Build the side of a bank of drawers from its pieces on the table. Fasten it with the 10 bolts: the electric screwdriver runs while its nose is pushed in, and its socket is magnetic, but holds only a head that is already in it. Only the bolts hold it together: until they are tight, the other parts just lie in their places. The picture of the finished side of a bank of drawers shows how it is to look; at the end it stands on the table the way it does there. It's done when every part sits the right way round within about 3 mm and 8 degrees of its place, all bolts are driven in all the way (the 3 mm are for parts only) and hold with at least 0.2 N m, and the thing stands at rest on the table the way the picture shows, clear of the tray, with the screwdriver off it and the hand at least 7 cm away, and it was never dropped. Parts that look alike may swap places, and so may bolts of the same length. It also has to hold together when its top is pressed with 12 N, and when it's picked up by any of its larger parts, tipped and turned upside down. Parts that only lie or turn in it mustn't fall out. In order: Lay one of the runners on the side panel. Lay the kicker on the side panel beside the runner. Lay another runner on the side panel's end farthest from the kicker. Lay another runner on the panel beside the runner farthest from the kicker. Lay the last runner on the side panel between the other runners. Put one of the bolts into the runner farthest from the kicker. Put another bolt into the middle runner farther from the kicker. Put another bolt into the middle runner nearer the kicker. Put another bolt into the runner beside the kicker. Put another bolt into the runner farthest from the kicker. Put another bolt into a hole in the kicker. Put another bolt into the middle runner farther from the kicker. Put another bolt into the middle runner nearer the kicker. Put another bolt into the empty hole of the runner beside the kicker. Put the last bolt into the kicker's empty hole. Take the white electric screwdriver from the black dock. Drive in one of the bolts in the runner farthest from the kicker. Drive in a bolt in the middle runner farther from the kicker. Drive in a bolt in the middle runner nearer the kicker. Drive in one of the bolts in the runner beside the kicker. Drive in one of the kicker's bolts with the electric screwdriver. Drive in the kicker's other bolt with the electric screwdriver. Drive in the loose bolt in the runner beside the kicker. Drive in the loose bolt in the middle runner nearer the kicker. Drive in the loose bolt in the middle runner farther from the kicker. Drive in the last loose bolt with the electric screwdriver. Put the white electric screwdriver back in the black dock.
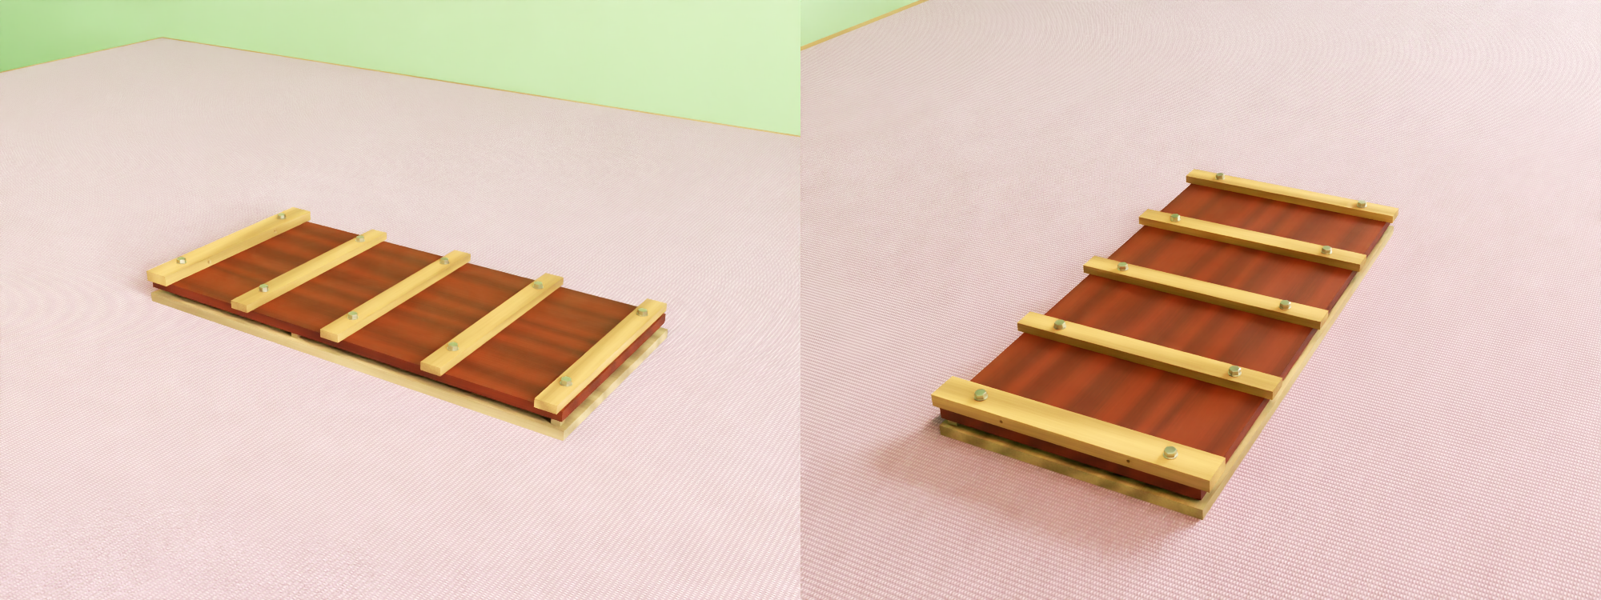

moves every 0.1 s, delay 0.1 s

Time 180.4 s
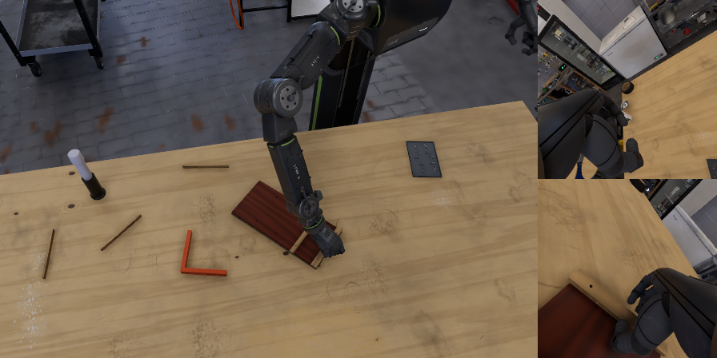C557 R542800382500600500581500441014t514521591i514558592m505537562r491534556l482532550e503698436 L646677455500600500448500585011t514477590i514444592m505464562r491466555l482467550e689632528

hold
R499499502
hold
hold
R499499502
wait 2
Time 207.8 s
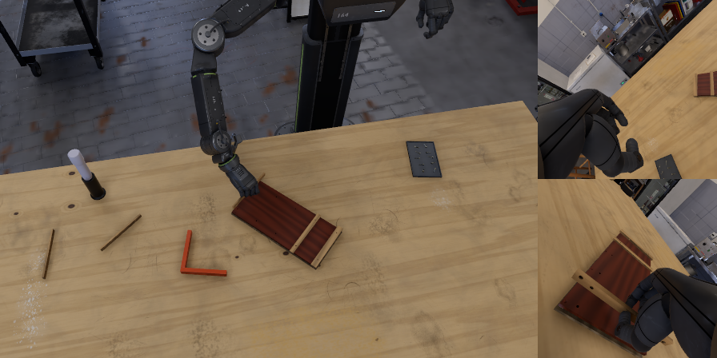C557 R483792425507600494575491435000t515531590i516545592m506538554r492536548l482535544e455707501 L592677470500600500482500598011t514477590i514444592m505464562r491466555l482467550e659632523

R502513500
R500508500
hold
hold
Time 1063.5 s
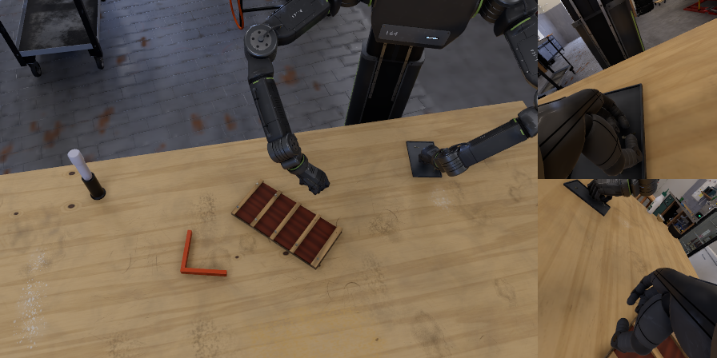C557 R532785425500600500596500472012t514522590i514556592m505536562r492534555l482533550e492706493 L637804463525596511541500409005t515473590i515448591m506463562r492467555l482467550e685713450

L500503504m500500497
Lt500498500r500500497
Lm500500497l501500498
Li500500501r500500498
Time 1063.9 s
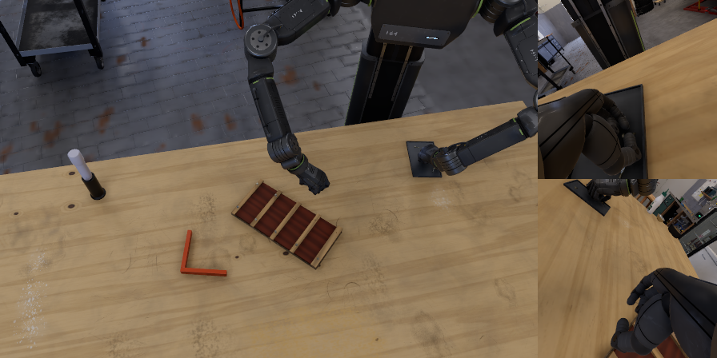C557 R532785425500600500596500472012t514522590i514556592m505536562r492534555l482533550e492706493 L636804464525596511541500409001t515471588i515451590m506463560r492467553l482467548e685714450

Lm500500498
Li500501501m500500498r499499499l500499499
Lt500499501
Lr500499499l500499499
Li500501500r500499499
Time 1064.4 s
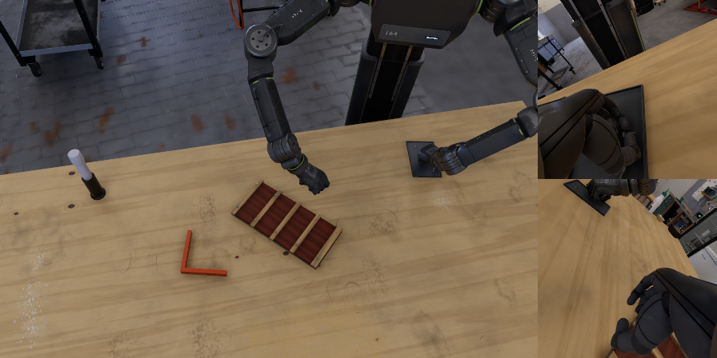C557 R531785425500600500596500472012t514522590i514556592m505536562r492534555l482533550e492706493 L636804464525596511541500409000t515470589i516451590m506463556r492466551l482466546e685714450

Lt500499500
hold
hold
hold
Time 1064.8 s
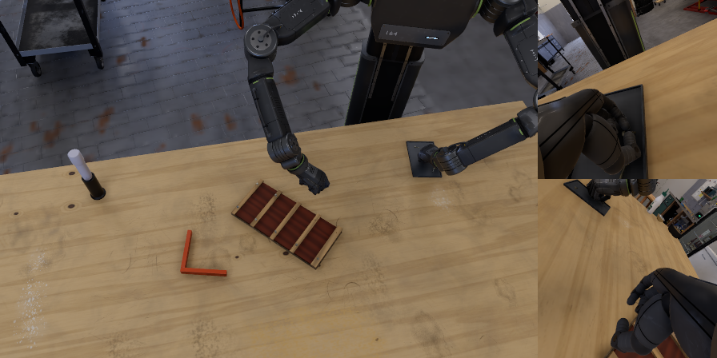C557 R532785425500600500596500472012t514522590i514556592m505536562r492534555l482533550e492706493 L636804464525596511541500409000t515469588i516452590m506463556r492465550l482466545e685714450

hold
hold
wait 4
Lt499499501i500501501
Lt499497500i500502500m500500499r500500499l500500499
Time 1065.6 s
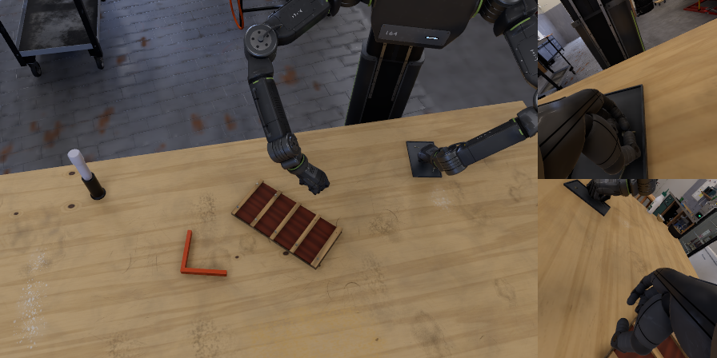C557 R532785425500600500596500472012t514522590i514556592m505536562r492534555l482533550e492706493 L636804464525596511541500409000t515469588i516453590m506463556r492465550l482466545e685714450

L501501500i500502500m500499498r500499498l500500498
Lt500497500i500502500
L501500501m500499498r500499498l500499499
L501500501m500500499
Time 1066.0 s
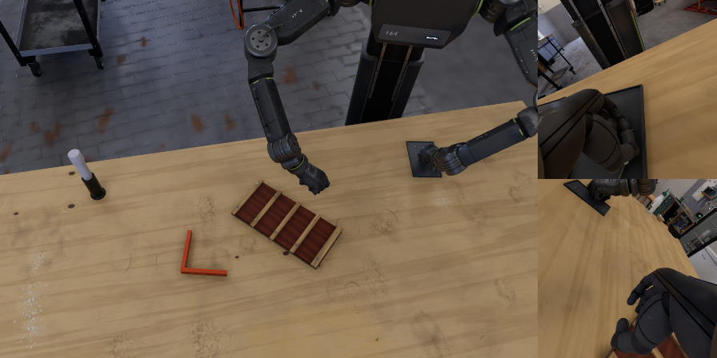C557 R532785425500600500596500472012t514522590i514556592m505536562r492534555l482533550e492706493 L636804464525596512541500409000t515466588i516454590m506462554r492464548l482466544e685714450

Li500502500
Lm500500501l500501500
Lt500498500r500500501
hold
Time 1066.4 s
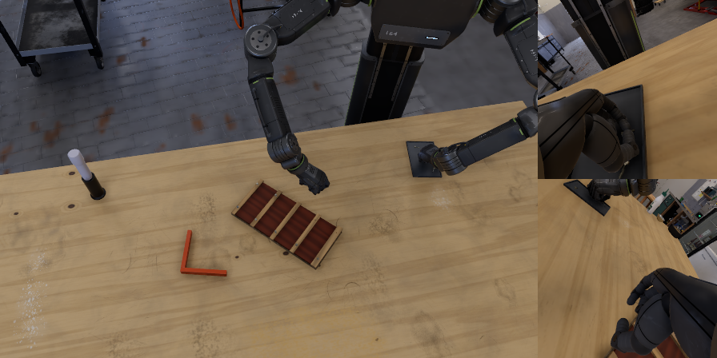C557 R532785425500600500596500472012t514522590i514556592m505536562r492534555l482533550e492706493 L636804464525596511541500409000t515466589i516455590m506462554r492464548l482465543e685714450

hold
hold
Li500502499
hold
